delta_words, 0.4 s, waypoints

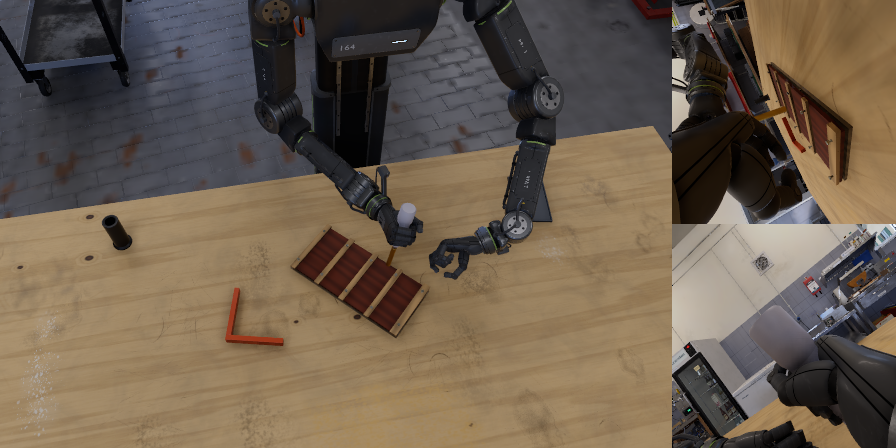R 204 1006 637, 95 2 -32, -31 -26 -92, 0, tips 30 55 86, 17 30 59, 4 29 59, -8 25 56, -18 24 54. L 247 1108 588, -50 42 -76, 82 -6 -57, 4, tips 15 -27 90, 15 -52 92, 5 -36 62, -9 -34 56, -18 -33 50. Base. Camera 1200, 1 84 55, 100 -1 0

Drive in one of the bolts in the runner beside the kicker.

R right 1 up 1 near 31 tipaway 6 tipright 7t498508495i502508487m500509486r499511486l499508485 L right 0 tipaway 0 open 1t500500500m500500500l500500500 B500500500
